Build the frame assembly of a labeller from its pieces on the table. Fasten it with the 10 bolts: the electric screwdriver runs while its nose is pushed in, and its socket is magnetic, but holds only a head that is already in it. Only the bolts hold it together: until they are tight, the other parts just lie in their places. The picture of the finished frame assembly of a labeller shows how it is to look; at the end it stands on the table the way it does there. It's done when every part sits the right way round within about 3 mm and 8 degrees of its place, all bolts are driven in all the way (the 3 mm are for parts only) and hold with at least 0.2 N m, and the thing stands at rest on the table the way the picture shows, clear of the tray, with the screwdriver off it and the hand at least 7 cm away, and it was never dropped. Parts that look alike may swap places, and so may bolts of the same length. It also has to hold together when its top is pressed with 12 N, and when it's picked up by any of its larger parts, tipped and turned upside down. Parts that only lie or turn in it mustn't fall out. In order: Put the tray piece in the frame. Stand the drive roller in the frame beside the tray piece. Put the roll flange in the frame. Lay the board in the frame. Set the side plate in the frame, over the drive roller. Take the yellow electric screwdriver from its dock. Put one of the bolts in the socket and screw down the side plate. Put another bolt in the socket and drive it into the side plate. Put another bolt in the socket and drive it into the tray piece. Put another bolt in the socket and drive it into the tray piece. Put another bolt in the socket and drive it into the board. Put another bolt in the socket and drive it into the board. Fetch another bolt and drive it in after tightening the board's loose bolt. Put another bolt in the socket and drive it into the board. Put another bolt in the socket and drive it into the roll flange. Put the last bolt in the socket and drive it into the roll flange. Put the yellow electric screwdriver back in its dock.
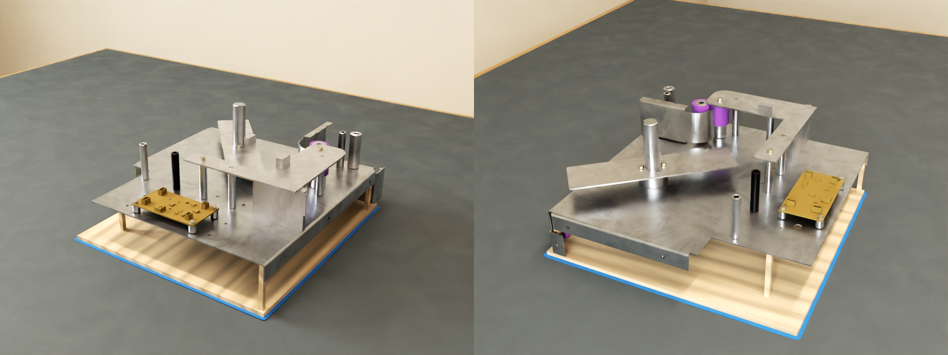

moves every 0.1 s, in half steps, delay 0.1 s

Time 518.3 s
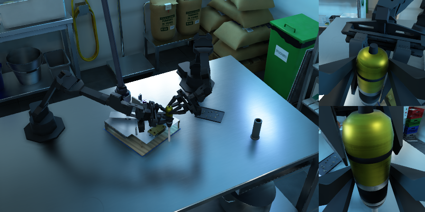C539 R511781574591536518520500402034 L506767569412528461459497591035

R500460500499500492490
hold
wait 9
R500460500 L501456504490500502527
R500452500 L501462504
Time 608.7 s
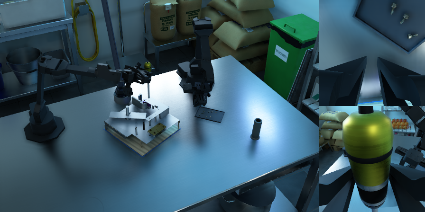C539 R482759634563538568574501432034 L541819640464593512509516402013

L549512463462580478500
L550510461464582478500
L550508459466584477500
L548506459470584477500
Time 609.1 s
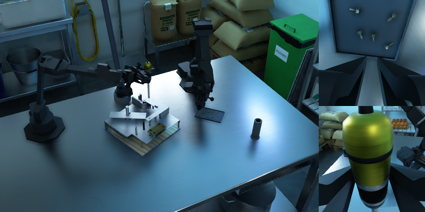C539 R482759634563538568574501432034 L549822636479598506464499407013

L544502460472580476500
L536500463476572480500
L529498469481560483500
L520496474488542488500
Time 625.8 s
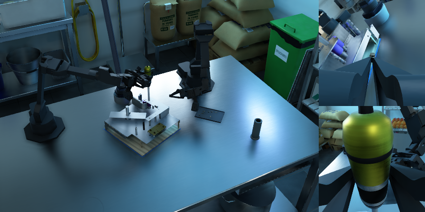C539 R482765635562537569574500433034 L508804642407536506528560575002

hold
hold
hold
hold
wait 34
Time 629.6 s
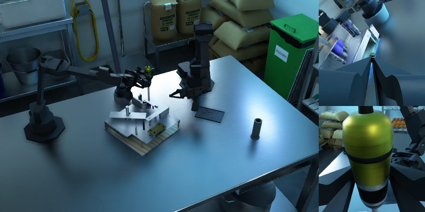C539 R482765635562536569574501433034 L508804642407536506528560575002

hold
hold
hold
hold
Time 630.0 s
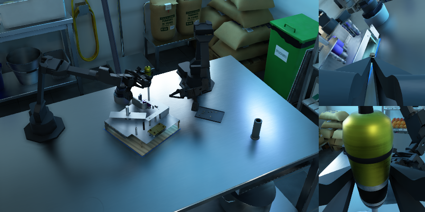C539 R482765635562536569574501433034 L508804642407536506528560575002

hold
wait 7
R500510500498500500500
R496472501499500494500 L497488496505496503500
R494434501500500486500 L493482497514492508500
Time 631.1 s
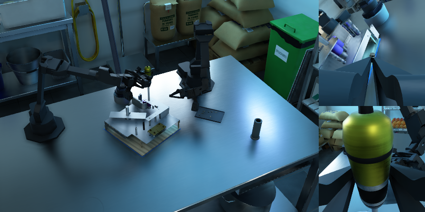C539 R482765635563536569574501433034 L508804642407536506528560575002

R494420503 L491476493524486512500
R497424505 L488472492531482515500
R507428505499502492500 L488466488540478520500
R518440509497504494500 L487462486548476522500
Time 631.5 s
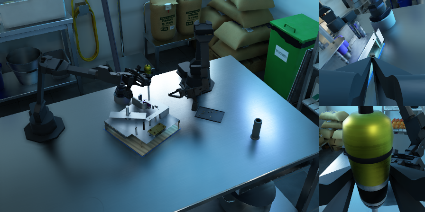C539 R482762635563537569574500432034 L507801641404529503517547586002

R530442521495508497500 L487458484553476525500
R544442533493512497500 L487458484555476527500
R556432541493518495500 L487460484553478525500
R563418546495522493500 L485462486548482522500
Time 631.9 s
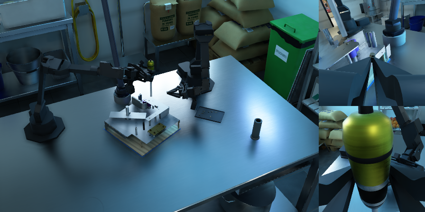C539 R488757639566541563569501428034 L505795638401516497500519598002

R562412544498524488500 L480466489538488518500
R555416539500524486500 L477468494525492514500
R539432528502520486500 L473474496512494510500
R525446518504514485500 L471478497503496506500
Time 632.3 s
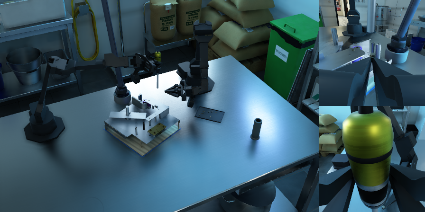C539 R497750645574540554559500420034 L502792637401509494494500600002

R505452507 L469482497
R492452501504504487500 L469486499
R486450498 L474486500
L480486499
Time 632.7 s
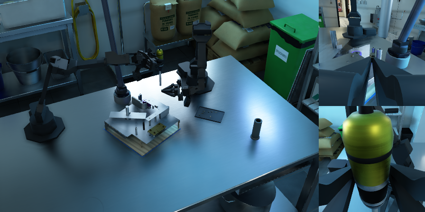C539 R498750646576539552557499418034 L497791637401508493493499600002

R486446500 L488486500
R490448500502500489500 L492486499
R492448499 L496488499
hold
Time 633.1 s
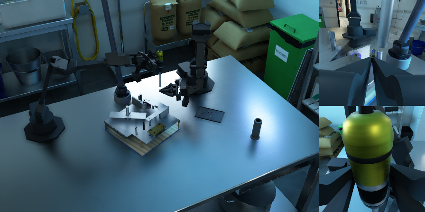C539 R498751646576539552557499418034 L496791637401509493493499600002

L500490498
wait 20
L500488498496500501509
L500486502
L501482506
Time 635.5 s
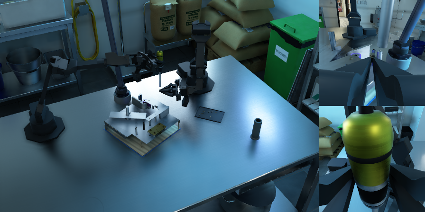C539 R498751646576539552557499418034 L496791637401509493493499600002

L502480510
L502478514
L502478514496502501509
L502480512
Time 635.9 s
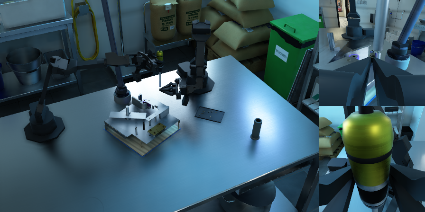C539 R498751646576539552557499418034 L496790638401509493493499600003

L502482510
hold
L500486502
L500488498498498502500
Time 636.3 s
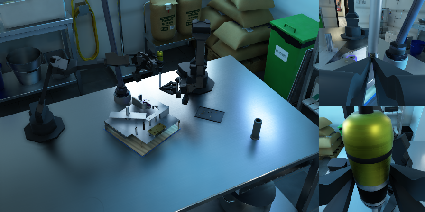C539 R498751646576539552557499418034 L496789639401509494493499600003

L499490496
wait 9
L500488500496500501500
L500482500494500501500
L500478500
L500474500492500501500
L500472498
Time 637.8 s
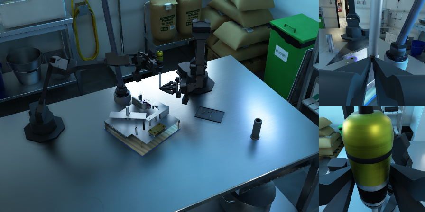C539 R498751646576539552557499418034 L496788639401509493493499600003

L500472498492500503500
L500472498
L499472496
L499472496492500503500
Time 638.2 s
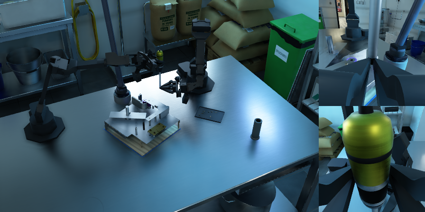C539 R498751646576539553557500418034 L496787639401508493493499600003

L499474496
L499478496492500503500
L499482494494500503500
L499484494
hold
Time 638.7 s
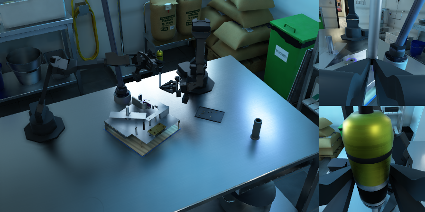C539 R498751646576539553557500418034 L496787640401508494493499600003

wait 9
L499484496494500503490
R492456499 L499480496
R494462499501500492500 L500476498492500501500
R496470499501500494500 L500472498490500504500
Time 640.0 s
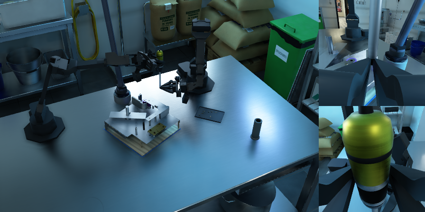C539 R498751646576539553557499418034 L496787640401508494494499600002

R496482499499500496500 L500466498489500504500
R498494498500500498500 L500460498489502506500
R500506498498500500500 L498454498487502508500
R500510498498500502500 L498454498
